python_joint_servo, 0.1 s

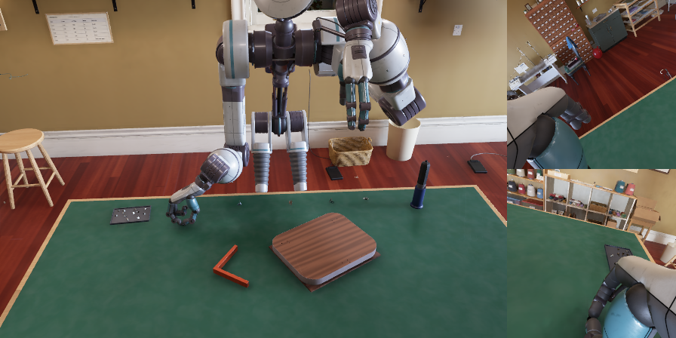R joints 22 -1 9 120 -40 -99 85, 548 -411 775, 30 -8 -95, -20 -98 2, 0, tips 24 45 134, 27 68 136, 9 55 86. L joints 103 20 -34 91 40 -115 36, 810 109 1339, 0 0 -100, -100 0 0, 119, tips 21 14 152, 30 -130 154, 6 -130 154. Torso joints 475. Base. Camera 1793 -144 1795, -85 0 -53, 2 100 -3
right.servo_j([0.382, -0.010, 0.154, 2.091, -0.699, -1.730, 1.484])
right.gripper.move(0.000)
right.move_thumb(0.024, 0.045, 0.134)
right.move_index(0.027, 0.068, 0.136)
right.move_middle(0.009, 0.055, 0.086)
left.servo_j([1.792, 0.343, -0.597, 1.584, 0.703, -2.010, 0.631])
left.gripper.move(0.119)
left.move_thumb(0.021, 0.014, 0.152)
left.move_index(0.030, -0.130, 0.154)
left.move_middle(0.006, -0.130, 0.154)
torso.move(0.475)
base.move(0.000, 0.000, 0.000)

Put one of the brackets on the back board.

right.servo_j([0.359, -0.015, 0.125, 2.087, -0.755, -1.701, 1.668])
right.move_thumb(0.024, 0.048, 0.133)
right.move_index(0.028, 0.066, 0.134)
right.move_middle(0.009, 0.055, 0.085)
left.servo_j([1.792, 0.344, -0.596, 1.584, 0.703, -2.010, 0.631])
